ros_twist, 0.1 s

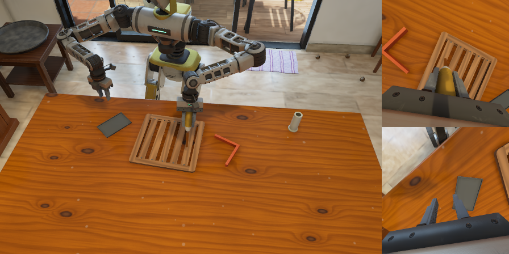R 386 -199 122, 0 0 -100, 17 99 0, 36. L 452 265 160, 32 4 -95, 33 -94 7, 31. Base. Camera 1267 555 1171, -61 -21 -77, -32 95 0

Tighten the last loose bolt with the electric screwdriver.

right_twist: {linear: {x: 0.000, y: 0.000, z: 0.000}, angular: {x: 0.00, y: 0.00, z: 0.00}}
right_gripper: {position: 0.036}
left_twist: {linear: {x: -0.202, y: -0.032, z: 0.027}, angular: {x: -0.09, y: 0.54, z: 0.00}}
left_gripper: {position: 0.021}
cmd_vel: {linear: {x: 0.000, y: 0.000}, angular: {z: 0.00}}
